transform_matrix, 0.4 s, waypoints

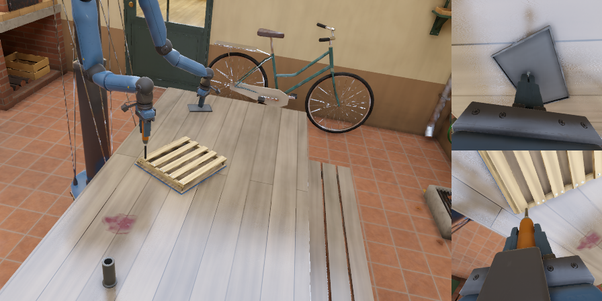R 428 -276 204, 0 0 -100, 88 -48 0, 30. L 331 472 17, -14 0 -99, 3 -100 0, 2. Base. Camera 1273 -1474 1065, -30 79 -54, 90 42 12
right matrix: 0.481 0.877 0.000 0.428 0.877 -0.481 0.004 -0.276 0.003 -0.002 -1.000 0.204; gripper: 0.030
left matrix: 0.990 0.033 -0.138 0.331 0.033 -0.999 0.000 0.472 -0.138 -0.004 -0.990 0.017; gripper: 0.002
base: 0.000 0.000 0.000

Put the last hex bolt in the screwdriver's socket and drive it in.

right matrix: 0.482 0.876 0.001 0.428 0.876 -0.482 0.004 -0.276 0.004 -0.001 -1.000 0.197; gripper: 0.001
left matrix: 0.989 0.032 -0.141 0.331 0.032 -0.999 -0.002 0.472 -0.141 -0.003 -0.990 0.016; gripper: 0.000
base: 0.000 0.001 0.000
